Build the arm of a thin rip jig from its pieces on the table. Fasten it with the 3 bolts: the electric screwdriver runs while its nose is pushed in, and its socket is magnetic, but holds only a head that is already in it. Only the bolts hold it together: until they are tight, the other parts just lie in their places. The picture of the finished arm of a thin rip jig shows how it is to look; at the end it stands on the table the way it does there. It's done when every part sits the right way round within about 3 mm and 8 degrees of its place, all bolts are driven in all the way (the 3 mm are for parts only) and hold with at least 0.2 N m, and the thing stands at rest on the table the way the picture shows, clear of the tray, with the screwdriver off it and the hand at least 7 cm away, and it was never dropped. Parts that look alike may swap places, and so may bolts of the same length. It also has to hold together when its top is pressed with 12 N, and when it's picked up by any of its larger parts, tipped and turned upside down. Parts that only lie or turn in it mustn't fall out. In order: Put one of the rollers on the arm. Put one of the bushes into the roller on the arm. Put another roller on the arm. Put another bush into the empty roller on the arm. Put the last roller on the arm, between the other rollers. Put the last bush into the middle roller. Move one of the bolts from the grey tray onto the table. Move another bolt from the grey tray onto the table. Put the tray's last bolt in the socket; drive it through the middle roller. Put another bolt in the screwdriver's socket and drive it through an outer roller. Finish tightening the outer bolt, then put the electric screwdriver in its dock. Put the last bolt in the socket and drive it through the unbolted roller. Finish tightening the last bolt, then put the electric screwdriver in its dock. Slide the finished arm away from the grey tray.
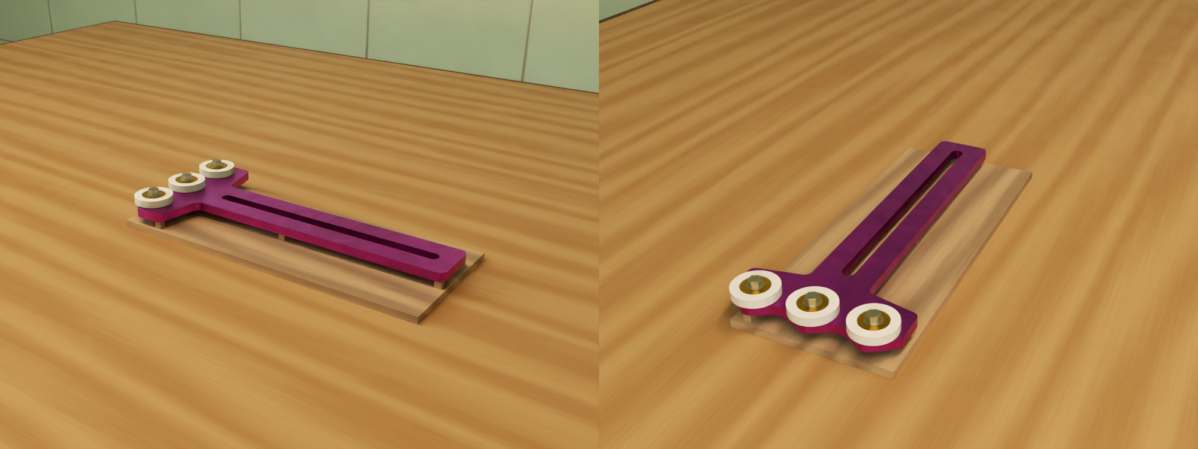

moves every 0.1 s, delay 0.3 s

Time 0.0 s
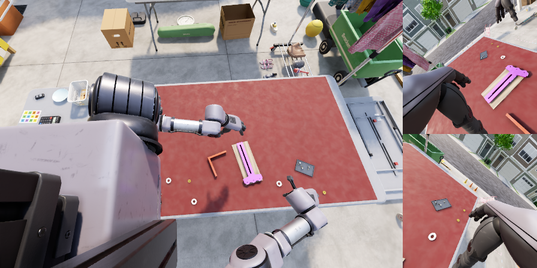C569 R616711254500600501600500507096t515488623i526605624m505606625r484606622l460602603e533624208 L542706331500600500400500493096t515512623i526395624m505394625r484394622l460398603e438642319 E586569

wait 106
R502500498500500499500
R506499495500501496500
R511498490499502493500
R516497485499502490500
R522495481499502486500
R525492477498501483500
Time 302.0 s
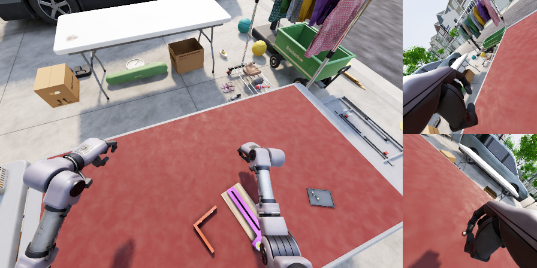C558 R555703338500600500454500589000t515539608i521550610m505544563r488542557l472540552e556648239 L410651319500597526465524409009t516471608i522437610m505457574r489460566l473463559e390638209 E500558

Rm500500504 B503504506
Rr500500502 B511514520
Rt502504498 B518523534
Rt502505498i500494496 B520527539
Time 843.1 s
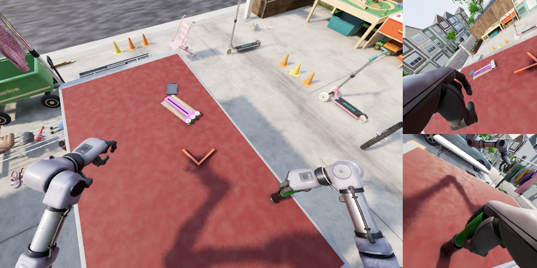C558 R592680290497600496400497503020t514532624i522567625m505567626r488543556l472540551e613635214 L410651318500597526466524409005t516468608i522439610m505456574r489460566l473462559e392639208 E500558

R500499500
hold
R500501500
hold
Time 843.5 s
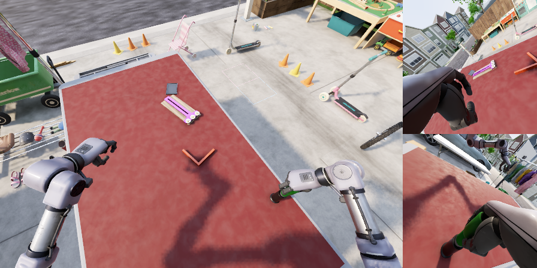C558 R592680289497600496400497503020t515532624i522567626m505567626r488543556l472540551e613634214 L410651318500597526466524409005t516468608i522439610m505456574r489460566l473462559e392639208 E500558

R500501500
hold
R500500499
R498499499i499483495
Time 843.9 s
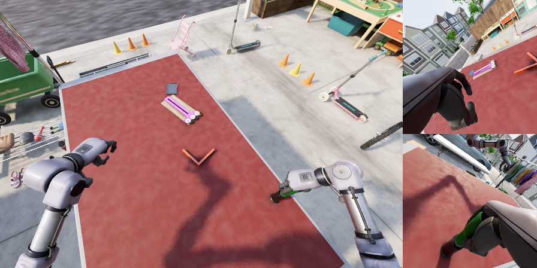C558 R592680289497600496400497503020t515532624i522567626m505567625r488543556l472540551e613635214 L410651318500597526466525409005t516468608i522439610m505456574r489460566l473462559e392639208 E500558

hold
R498498500
R498497500
R499499500
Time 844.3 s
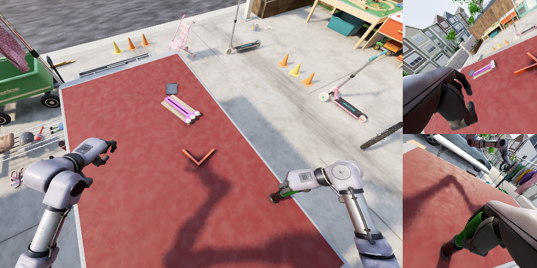C558 R591680289497600496400497503020t515532624i522567626m505566625r488543556l472540551e612635214 L411651318500597526466525409005t516468608i522439610m505456574r489460566l473462559e392639208 E500558

hold
R500501500
R500502500
hold
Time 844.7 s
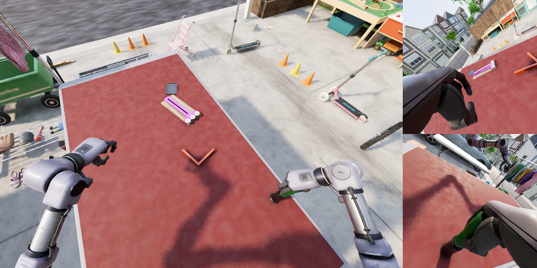C558 R591680289498600496400498503020t515532624i522567626m505566625r488543556l472540551e612635214 L410651318500597526466525409005t516468608i522439610m505456574r489460566l473462559e392639208 E500558

R498501500
R497500500
R497499501
R498499501
R500500500m500485494
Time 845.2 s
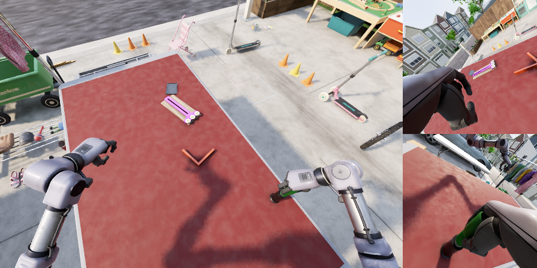C558 R591680289497600496400498503020t515531624i522567626m505566625r488543556l472540551e612635214 L411651318500597526466525409005t516468608i522439610m505456574r489460566l473462559e392639208 E500558

R500501500
hold
R499501500
R498501500
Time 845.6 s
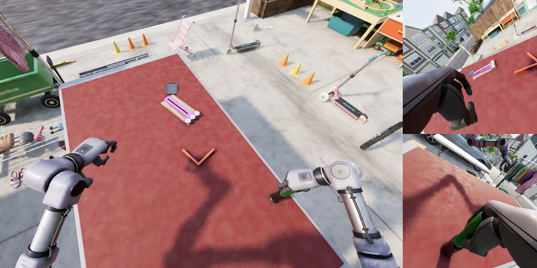C558 R591680290498600496400498503020t515531624i522567626m505566625r488543556l472540551e612635214 L410651318500597526466524409005t516468608i522439610m505456574r489460566l473462559e392639208 E500558

R497500502
hold
R499500500
R500500499
R499501499
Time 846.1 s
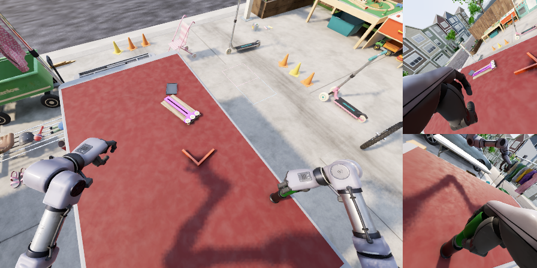C558 R591680290498600496400498503020t515531624i522567626m505566625r488543556l472540551e611635215 L411651318500597526466524409005t516468608i522439610m505456574r489460566l473462559e392639208 E500558

hold
R500502500
R499501501
R498500502
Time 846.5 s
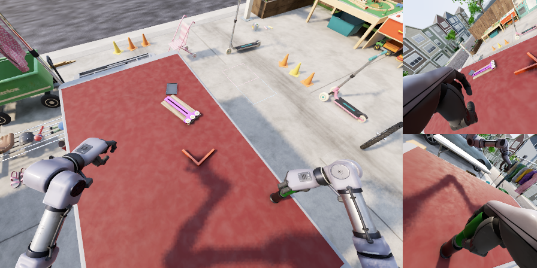C558 R591680290498600496400498503020t515531624i522567626m505566626r488543556l472540551e612635214 L411651318500597526466525409005t516468608i522439610m505456574r489460566l473462559e392639208 E500558

R497500502
R498499503
R499498502
R500499500
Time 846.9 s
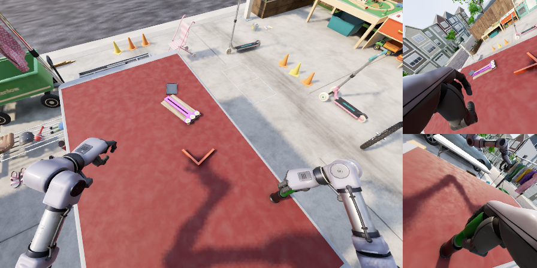C558 R591680290498600496400498503020t515531624i522567626m505566626r488543556l472540551e611635215 L411651318500597526466524409005t516468608i522439610m505456574r489460566l473462559e392639208 E500558

R500500500
R499501501
R499501501
hold
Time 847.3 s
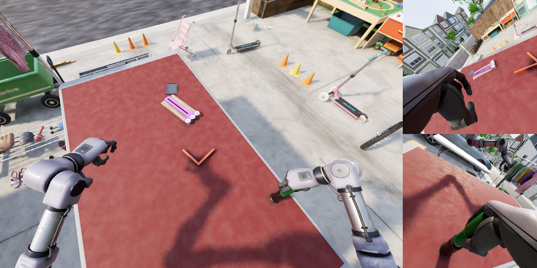C558 R591680290497600496400498503020t516531624i522567626m505566626r488543556l472540551e611635215 L410651318500597526466524409005t516468608i522439610m505456574r489460566l473462559e392639208 E500558

hold
R500501500t503531487
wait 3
R499500501
R500499503
hold
R500498503
R501498502
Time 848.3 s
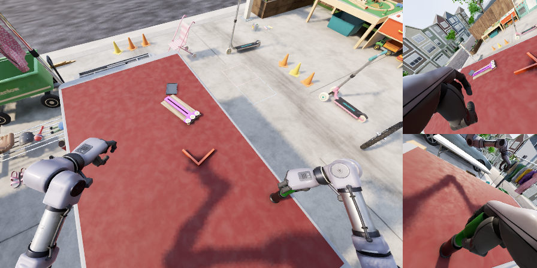C558 R591680290497600496400497503020t516531624i522567626m505566626r488543556l472540551e611635215 L410651318500597526466524409005t516468608i522439610m505456574r489460566l473462559e392639208 E500558

Rm500485493
R501499501
R500500501
R500501501
R501501502
hold
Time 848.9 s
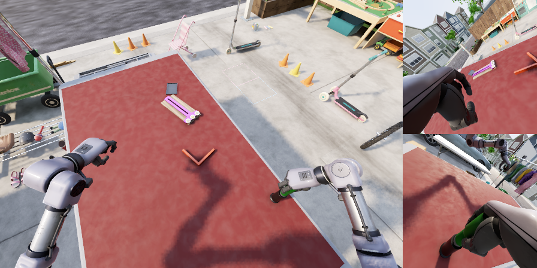C558 R592680290497600496400497503020t516531624i522567626m505566626r488543556l472540551e611635216 L410651318500597526466524409005t516468608i522439610m505456574r489460566l473462559e392639208 E500558

R501499503t502530487
R502499502
R501499500
hold
R501500500
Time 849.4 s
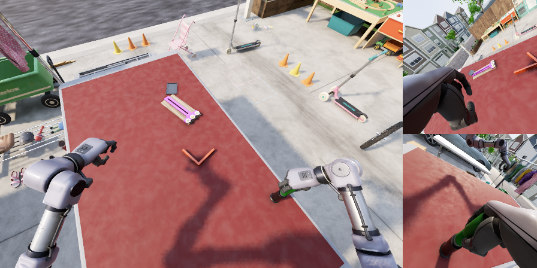C558 R592680291497600496400497503020t516531624i522567626m505566626r488543556l472540551e611635216 L410651318500597526466524409005t516468608i522439610m505456574r489460566l473462559e392639208 E500558

R501501501
hold
R502501502
R503499501
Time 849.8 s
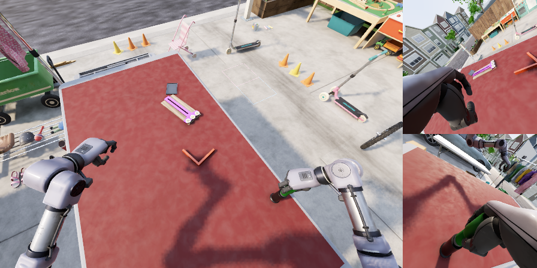C558 R592680290497600496400497503020t515531624i522567626m505566626r488543556l472540551e612635215 L410651318500597526466524409005t516468608i522439610m505456574r489460566l473462559e392639208 E500558

R501499500
hold
hold
hold
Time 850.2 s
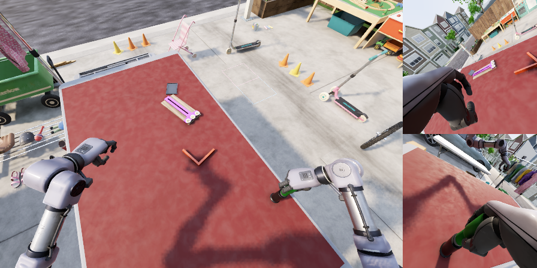C558 R592680290497600496400497503020t515532624i522567626m505566626r488543556l472540551e612635216 L410651318500597526466524409005t516468608i522439610m505456574r489460566l473462559e392639208 E500558

R501500500
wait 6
R501501501t501516495i500491498m500492497
Rt501500500i500499500m500499500
Rt500499500i500501500m500501500
hold
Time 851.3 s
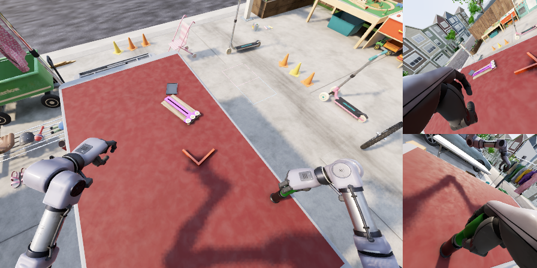C558 R592680290497600496400497503020t515532624i522567626m505566626r488543556l472540551e612635215 L410651318500597526466524409005t516468608i522439610m505456574r489460566l473462559e392639208 E500558

R500501500t499500500i500500499m500501500
Rt499499500i500500499
Rt499495500i500504500m500504500
Rt500489500i501508500m500508499r500499502l500499504
Rt500488500i501510500m500510499r500497507l501497505
Rt500488500i501509500m500510500l501498506
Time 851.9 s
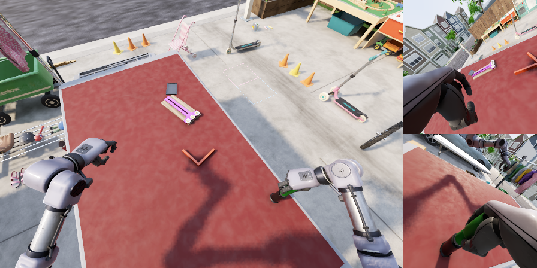C558 R592680290497600496400497503025t515529624i523570625m505569626r488543556l472540551e612635215 L410651318500597526466524409005t516468608i522439610m505456574r489460566l473462559e392639208 E500558

Rt500489500i501509500m500510500r500499506l500499505
Rt500489500i501509500m500510500r500500504
Rt500490500i501509500m500509500r500500503l500500502
Ri500505500m500505500r500500502
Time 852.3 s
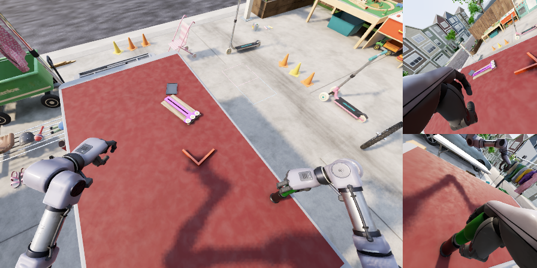C558 R592680290497600496400497503048t515517624i524580625m505579625r489540561l473538556e612635215 L410651318500597526466524409005t516468608i522439610m505456574r489460566l473462559e392639208 E500558

Ri500501500
hold
hold
hold
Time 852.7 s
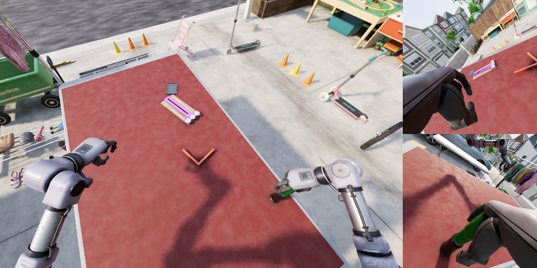C558 R592680290497600496400497503071t515505624i525591626m505590625r489540565l473538559e612635215 L410651318500597526466524409005t516468608i522439610m505456574r489460566l473462559e392639208 E500558

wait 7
R500498500
R500495500
R500492500
R500489500
R500485500
R500481500
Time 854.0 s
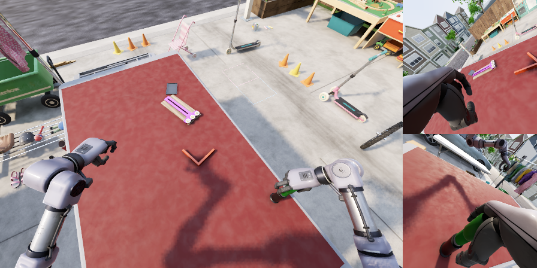C558 R592679290497600496400497503072t515503624i524590626m505590625r489540566l473538559e612635215 L410651318500597526466524409005t516468608i522439610m505456574r489460566l473462559e392639208 E500558

R500477500
R500474500
R501469500
R501467500
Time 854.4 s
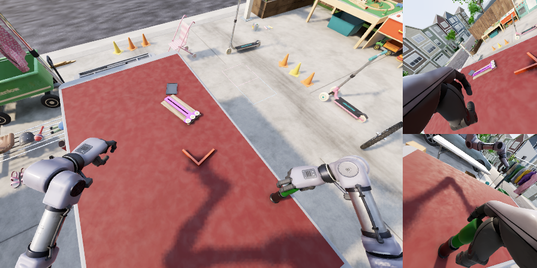C558 R592673290497600496400497503072t515503624i524590626m505590625r489540566l473538559e616631215 L410651318500597526466524409005t516468608i522439610m505456574r489460566l473462559e392639208 E500558

R501467500
R500469500
R500473501
R500479501
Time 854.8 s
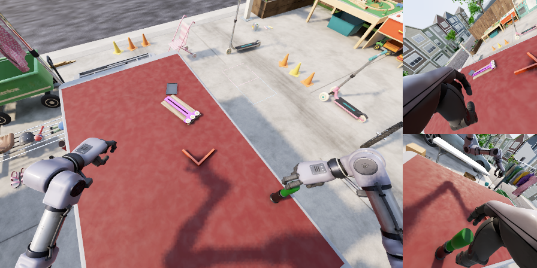C558 R592660290498600496400498503072t515503624i524590626m505590625r489540566l473538559e623624216 L410651318500597526466525409005t516468608i522439610m505456574r489460566l473462559e392638208 E500558

R500485500
R500490500
hold
hold
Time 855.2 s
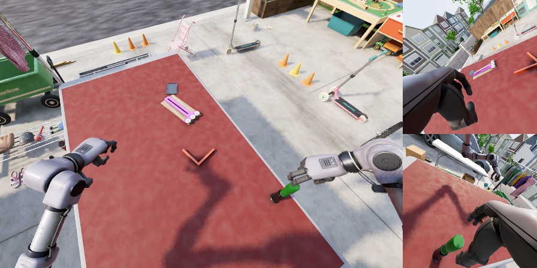C558 R592648290497600496400498503072t515503624i524590626m505590625r489540566l473538559e628616217 L410651318500597526466525409005t516468608i522439610m505456574r489460566l473462559e392639208 E500558

hold
hold
R500500500
hold
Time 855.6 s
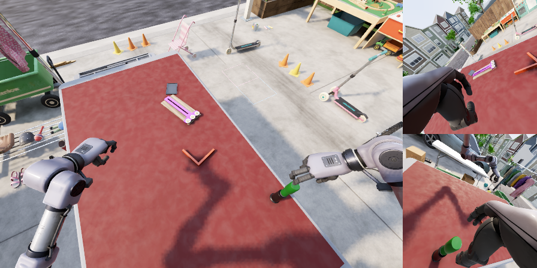C558 R592645290497600496400497503072t515503624i524590626m505590625r489540566l473538559e629615217 L410651318500597526466524409005t516468608i522439610m505456574r489460566l473462559e392639208 E500558

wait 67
Lt500500501i500499502m500500501
Lt499506507i501491510m500500510r500501504l500500501
Lt499521515i502475516m500492529r500500523l501502513
Lt499534515i503465513m500465546r499476549l499492537
Lt500533507i503470504m500446538r496448550l493461547
Lt501522500i502481498m500452520r495437529l488440530
Lt501512498m500474504r497462507l489446505
